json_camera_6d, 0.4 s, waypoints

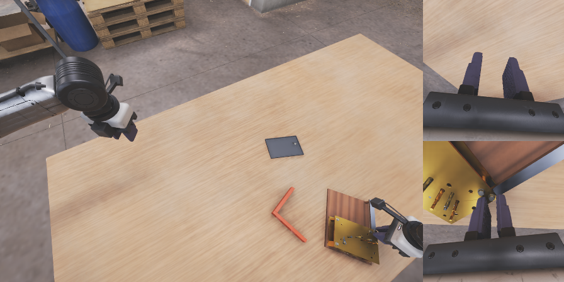R 552 304 531, 3 49 87, 72 -61 32, 12. L -240 -23 459, -1 47 89, 99 14 -7, 32. Base. Head 2 62. Camera 669, 0 -47 -88
{"right": {"position": [0.552, 0.304, 0.531], "rotation": [-0.690, -0.617, 0.378, 0.723, -0.612, 0.320], "gripper": 0.012}, "left": {"position": [-0.240, -0.023, 0.459], "rotation": [0.156, -0.874, 0.460, 0.988, 0.141, -0.067], "gripper": 0.032}, "base": [0.000, 0.000, 0.000], "head": [0.035, 1.083]}

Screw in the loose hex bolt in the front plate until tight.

{"right": {"position": [0.558, 0.295, 0.536], "rotation": [-0.998, -0.007, 0.055, 0.032, -0.884, 0.467], "gripper": 0.012}, "left": {"position": [-0.240, -0.023, 0.459], "rotation": [0.156, -0.874, 0.460, 0.988, 0.141, -0.067], "gripper": 0.032}, "base": [0.000, 0.000, 0.000], "head": [0.032, 1.082]}
